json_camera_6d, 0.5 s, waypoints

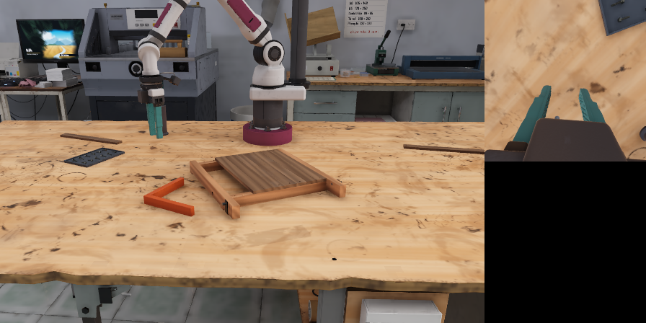R -264 -88 1231, 2 95 32, -58 -25 77, 40. Camera 384, -1 -94 -33
{"arm": {"position": [-0.264, -0.088, 1.231], "rotation": [-0.815, 0.198, -0.545, -0.580, -0.254, 0.774], "gripper": 0.040}}

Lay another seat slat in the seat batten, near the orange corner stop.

{"arm": {"position": [-0.387, -0.108, 1.307], "rotation": [-0.999, 0.019, -0.031, -0.036, -0.326, 0.945], "gripper": 0.040}}
